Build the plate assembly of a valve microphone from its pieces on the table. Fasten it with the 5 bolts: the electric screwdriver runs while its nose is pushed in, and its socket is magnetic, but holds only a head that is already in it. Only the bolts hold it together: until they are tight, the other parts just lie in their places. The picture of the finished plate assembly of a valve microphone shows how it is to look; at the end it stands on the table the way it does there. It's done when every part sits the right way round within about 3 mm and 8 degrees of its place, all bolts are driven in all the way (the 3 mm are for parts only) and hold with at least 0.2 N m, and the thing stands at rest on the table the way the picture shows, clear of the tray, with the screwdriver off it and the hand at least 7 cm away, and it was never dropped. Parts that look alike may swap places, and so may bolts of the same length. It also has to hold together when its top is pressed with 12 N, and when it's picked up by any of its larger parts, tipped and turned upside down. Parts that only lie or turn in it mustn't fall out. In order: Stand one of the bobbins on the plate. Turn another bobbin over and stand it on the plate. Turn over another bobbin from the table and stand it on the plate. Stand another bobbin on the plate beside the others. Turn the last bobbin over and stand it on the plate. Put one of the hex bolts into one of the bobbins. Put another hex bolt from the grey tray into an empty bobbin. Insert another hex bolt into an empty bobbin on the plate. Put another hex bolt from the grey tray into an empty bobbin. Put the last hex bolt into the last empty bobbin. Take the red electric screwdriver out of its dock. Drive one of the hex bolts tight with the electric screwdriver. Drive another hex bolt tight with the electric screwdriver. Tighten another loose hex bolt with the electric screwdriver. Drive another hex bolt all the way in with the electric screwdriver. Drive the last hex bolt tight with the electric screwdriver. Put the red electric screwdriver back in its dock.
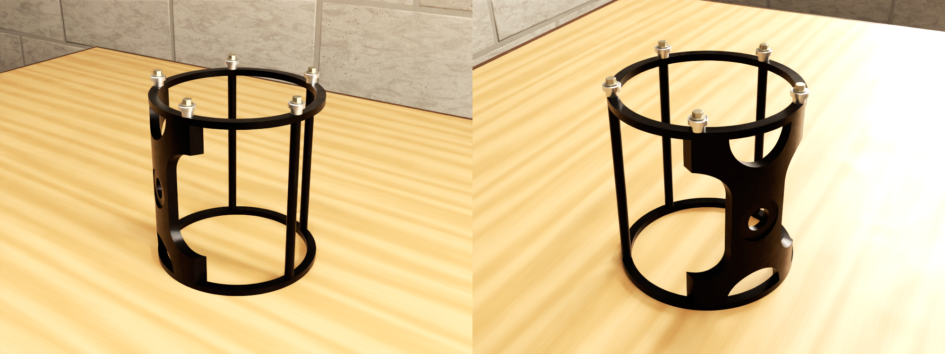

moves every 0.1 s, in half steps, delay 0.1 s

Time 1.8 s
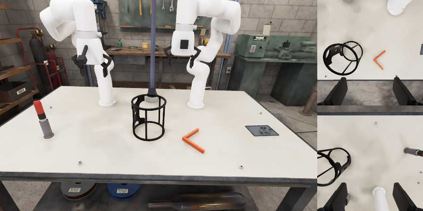C528 R430560426501600500400501500089e368513511 L529552443500600500600500500089e596503524

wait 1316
R492500497500500500460 L506502496500500500460
R472502492500500500460 L525510486500500500460
R447504482500504500460 L546518473500496500460
R426506475500512500460 L565526464500490500500
R414506472500518500460 L579534459500486500460
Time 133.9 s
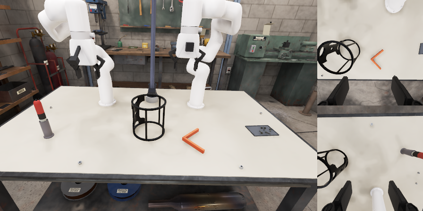C528 R422561423501600500400501503070e367514512 L536554439500600500600500502080e597504525

R400506473500524500460e485510517 L591540456500482500460
R401506481500526500462 L589540458500480500460
R397504487500530500500 L591540460498478500465
R400504493500530500500 L591536466498476500500
R400504499500532502500 L596538472498474500500
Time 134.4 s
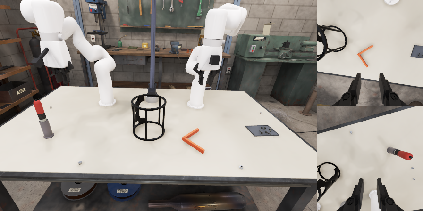C528 R395562418501600500404501527024e363516517 L560565428500600500598500520034e599505527

R399506507500532502500e490510527 L600540481500474500500
R401504517500534500500 L601542487500474498500
R398504525500536500500 L599542491500474498500
R408504530500534500500 L594538496498474500500
R411512534500534500500 L596536503498472500500e507504511
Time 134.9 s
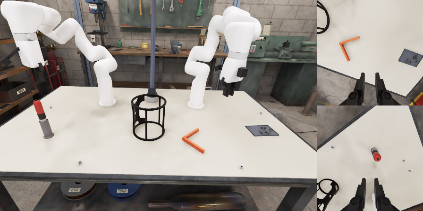C528 R368563422501600500417501556018e361518526 L588576423500600501590500544022e598505529

R409524542500538500500 L598536509498470500500
R423534547500536502500 L595536513500470500500
R428546553500536502500e499518550 L597536519500470500500
R436556554500534500500 L591536524498472498500
R442564554500536500500 L594538531498470498500
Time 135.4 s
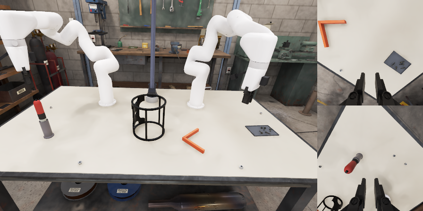C528 R345573434501600499441501581018e361521538 L614586427500600500574500567022e599505531

R450566551500534500500 L592538534500472500500
R454576555500534500500 L593538540500470500500
R456578553500534500500 L589536544500470498500
R463580550500532502500e508516537 L581536550500472498500
R465580550500530502500 L576534555498472500500
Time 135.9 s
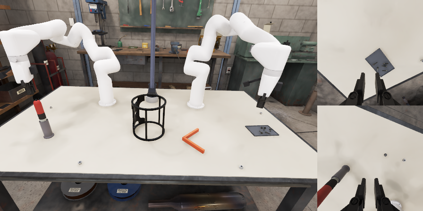C528 R332592449501600500470500595018e363525550 L639596438500600500553500585022e597505531

R466584552500530500500 L578534563498472500500
R469582548498526500500 L575532569500472498500
R469582546500524500500 L569534575500474498500
R473576540500520502500e499516518 L563534576500474500500
R484564529500512502500 L559532580500476500500
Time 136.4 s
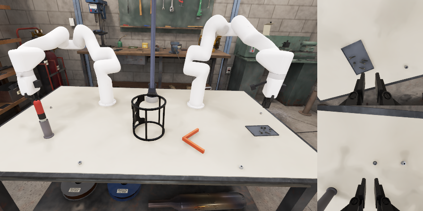C528 R323615462501600500496500600018e364529557 L659606457500600500529500596022e596505533

R491558521500508500500 L558532586500476498500
R496542506 L556534588500478500500
R498530504 L553536582500480500500
R500512500 L551538578500482498500
L547544571500484498500
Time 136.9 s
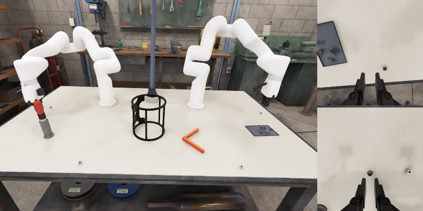C528 R321627466501600500501500600018e362532558 L674615479499600500508500600022e598506536

L538544557500488498500
L526542536500494498500
R500500500 L513536513500498498500
L504530502
L500514496
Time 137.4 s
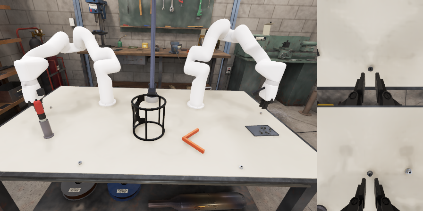C528 R321627466501600500500500600018e362532558 L682627491500600500500500600022e606511540

L498504500500500500500
hold
hold
hold
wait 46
R500510500
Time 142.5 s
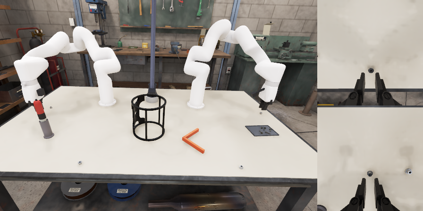C528 R321627466500600500500500600018e362532558 L682628490500600500500500600022e607511540

R500524500
R502532500
R502532500
R500528500
R498522500
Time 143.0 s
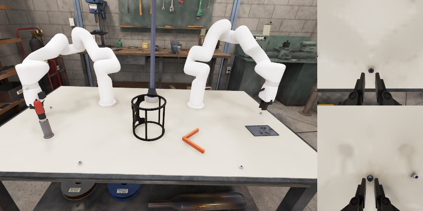C528 R321633466501600500500500600018e360533557 L682628490500600500500500600022e607511540

R500512500
R500504500
hold
hold
hold
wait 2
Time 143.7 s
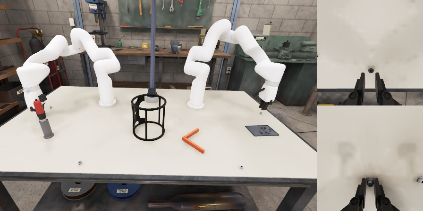C528 R321636466500600500500500600018e359534556 L682628490500600500500500600022e607511540

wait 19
R500500500500500500482
hold
hold
hold
hold
hold
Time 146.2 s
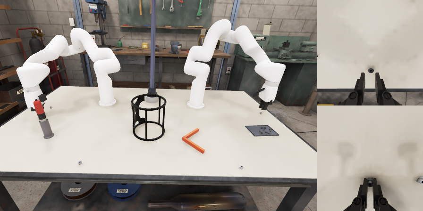C528 R321636466500600500500500600011e359534556 L682628490500600500500500600022e607511540

hold
hold
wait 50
L502510500
L504522502
L502530504
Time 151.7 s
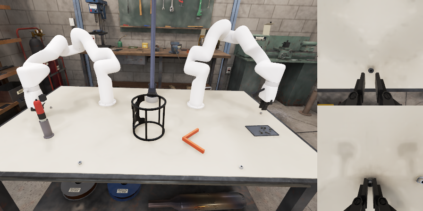C528 R321636466501600500500500600010e359534556 L682628490500600500500500600022e608512541

L504532502
L502528500
L502520500
L500512498
L500504500
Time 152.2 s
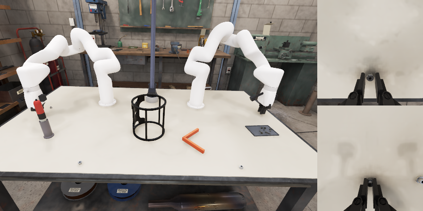C528 R321636466501600500500500600010e359534556 L682636491500600500500500600022e613515542

hold
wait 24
L500500500500500500478
hold
hold
hold
